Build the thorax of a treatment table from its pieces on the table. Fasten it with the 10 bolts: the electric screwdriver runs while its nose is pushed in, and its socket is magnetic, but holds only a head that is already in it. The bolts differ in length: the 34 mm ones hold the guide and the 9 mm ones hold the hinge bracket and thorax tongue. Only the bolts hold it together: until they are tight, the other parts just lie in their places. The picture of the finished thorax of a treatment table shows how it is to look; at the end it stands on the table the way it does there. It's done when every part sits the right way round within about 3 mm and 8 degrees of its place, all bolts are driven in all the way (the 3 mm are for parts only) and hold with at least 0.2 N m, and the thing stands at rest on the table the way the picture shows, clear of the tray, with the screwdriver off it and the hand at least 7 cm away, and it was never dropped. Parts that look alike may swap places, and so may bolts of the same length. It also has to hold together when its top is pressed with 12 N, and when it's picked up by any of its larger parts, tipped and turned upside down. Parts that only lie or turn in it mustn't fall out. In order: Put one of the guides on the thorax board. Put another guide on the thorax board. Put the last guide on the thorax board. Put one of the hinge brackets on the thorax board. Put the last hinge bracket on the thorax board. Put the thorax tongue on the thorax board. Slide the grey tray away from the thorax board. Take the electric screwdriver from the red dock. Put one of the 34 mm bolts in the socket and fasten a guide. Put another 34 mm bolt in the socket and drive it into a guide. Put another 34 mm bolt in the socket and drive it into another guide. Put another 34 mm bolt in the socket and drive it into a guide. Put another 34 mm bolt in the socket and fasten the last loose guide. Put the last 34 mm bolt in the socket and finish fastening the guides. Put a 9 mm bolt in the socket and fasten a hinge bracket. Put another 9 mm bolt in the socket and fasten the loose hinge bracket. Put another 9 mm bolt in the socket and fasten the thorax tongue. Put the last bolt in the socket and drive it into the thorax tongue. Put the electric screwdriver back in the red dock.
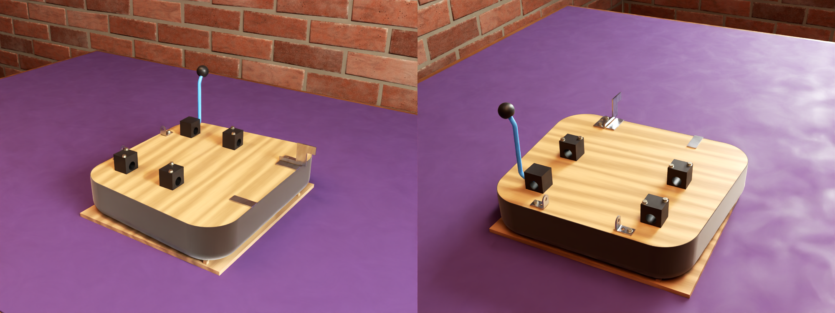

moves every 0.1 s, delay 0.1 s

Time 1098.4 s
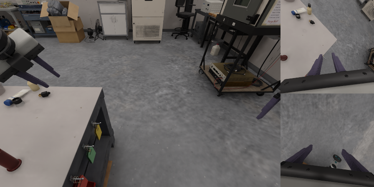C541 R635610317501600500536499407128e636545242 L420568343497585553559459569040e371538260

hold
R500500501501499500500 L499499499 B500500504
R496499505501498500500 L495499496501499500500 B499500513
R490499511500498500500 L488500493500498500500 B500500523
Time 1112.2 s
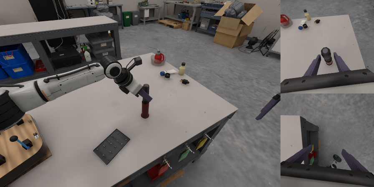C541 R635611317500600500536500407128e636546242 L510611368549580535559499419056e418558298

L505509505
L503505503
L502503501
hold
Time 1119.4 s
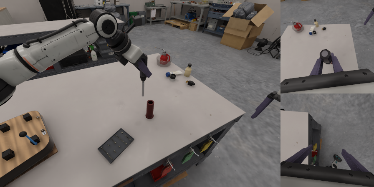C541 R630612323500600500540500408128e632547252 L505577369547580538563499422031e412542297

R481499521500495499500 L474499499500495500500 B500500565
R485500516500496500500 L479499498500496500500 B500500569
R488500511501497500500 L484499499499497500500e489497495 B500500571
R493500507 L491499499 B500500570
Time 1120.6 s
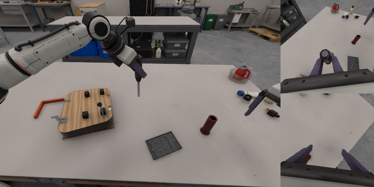C541 R631613321501600500539499408128e635547245 L506578369548580537562499422031e418543300

R508500489500503500500 L512498499
hold
R500500500 L500499500
R501500499 L501499500500501500500
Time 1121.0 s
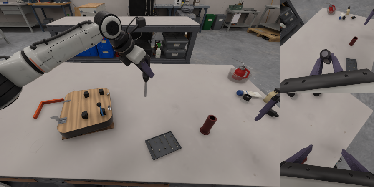C541 R635613317500600500536500407128e636547242 L511578369549580536560499420031e421543300

L501499499
L501499499
hold
hold
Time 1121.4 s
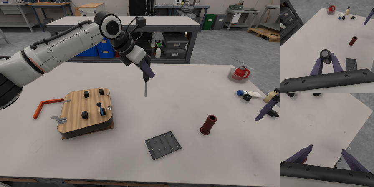C541 R635613317500600500536500407128e635546242 L512578369549580535559499420031e421543301

L499499500
hold
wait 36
R499500500500499500500
R498500501500497500500
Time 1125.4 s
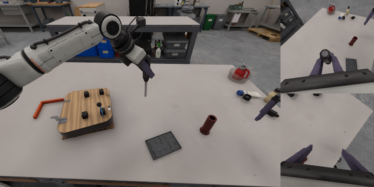C541 R635613317500600500536500407128e635546242 L511578369549580535559499420031e421543301

R495498503500493500500
R491495505500489501500
R488494506500485501500
R487494507500483500500
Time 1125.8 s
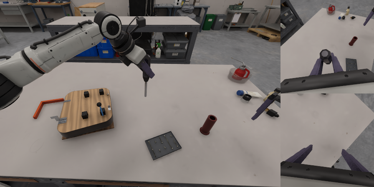C541 R631611319500600500551500414128e635547244 L511578369549580535559499420031e421543301

R485494508500482500500
R484493509501482501500
R485494508501482501500
R485497507500482501500
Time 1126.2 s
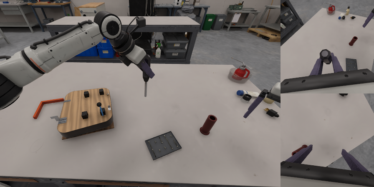C541 R625608323499600500573501432128e634547248 L511578369549580535559499420031e421543301

R485499506500482501500
R485500506500481501500
R484500505500481500500
R484499505501482500500
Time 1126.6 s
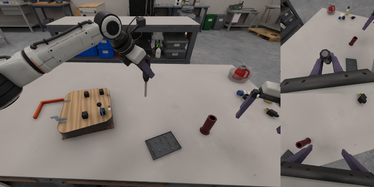C541 R618608325498600500590501456128e632548252 L511578369549580535559499420031e421543301

R484499505501482501500
R485499505501482501500
R485500506500482501500
R484500506500482501500e496498509
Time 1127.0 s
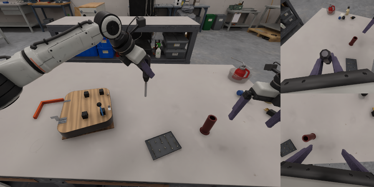C541 R611608328497600500598503483128e630549256 L511578369549580535559499420031e421543301

R484500505501482500500
R485499505501482500500
R486499505501482501500
R487499505501482501500
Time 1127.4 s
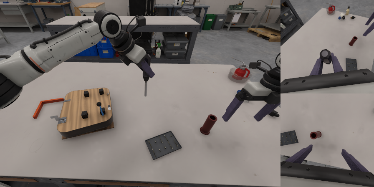C541 R604607330496600500599504511128e628548259 L511577369549580535559499420031e421542301

R486499504501482500500
R485499504501482500500
R484500504501482500500
R485500503500482500480
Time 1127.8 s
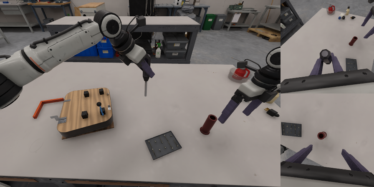C541 R598607332496600501592503539128e626549263 L511577369549580535559499420031e421542301

R485500502500482501500
R485501503501482501460
R484501503501481500460
R484500502501482500460
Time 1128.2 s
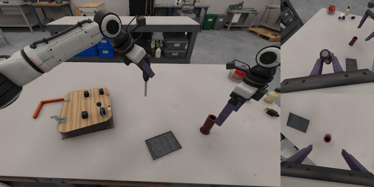C541 R591607334495600500577504564113e624550266 L511577369549580535559499420031e421542301

R485500502501482500460
R485500502501482501460
R485499502501482501460
R484499502501482500460e495497507
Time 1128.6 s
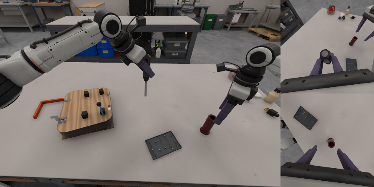C541 R584607335495600500556503583077e622550269 L511577369549580535559499420031e421542301

R485499501501482500460
R486500500501482500474
R487501501501482500500
R487501501501481500500
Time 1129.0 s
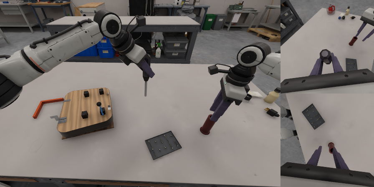C541 R577607336495600500531502595042e619550272 L511577369549580535559499420031e421542301

R486499500501481500500
R485498500501482500500
R486498501501482500500 L500499499
R486500501501482500500
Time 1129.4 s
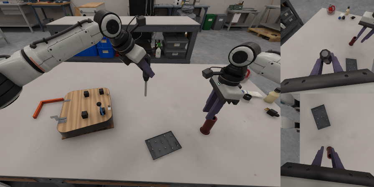C541 R571607336495600500502500600030e617550275 L511577369549580535559499420031e421542301

R486500501501482501500
R486500500500482501500
R486500500500482500500
R487500499501482500500
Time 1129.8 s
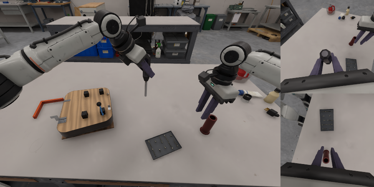C541 R565607336495600499474500597030e614550278 L511577369549580535559499420031e421542301

R487501499501482500500
R486501499501482500500e495497505
R486500498501482500500
R487499498501481500500
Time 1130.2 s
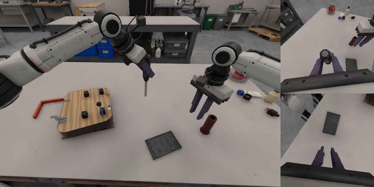C541 R558607336495600499448498585030e611549280 L511577369549580535559499420031e421542301

R487499499501481500500
R487499498501482500500
R487499498501482500500
R487500498501482500500
